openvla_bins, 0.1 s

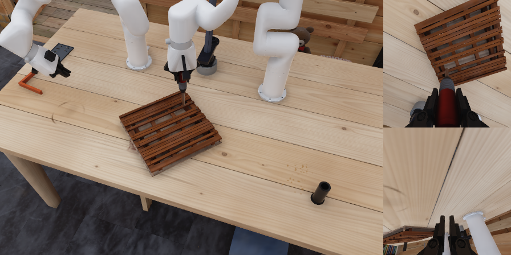R -561 -245 1506, 58 39 71, 1 -88 47, 8. L -35 -194 1281, 1 62 78, -99 14 -10, 32. Camera 1122, -1 -62 -78

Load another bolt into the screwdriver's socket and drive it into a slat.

116 120 136 129 121 139 26 143 133 126 126 128 128 0
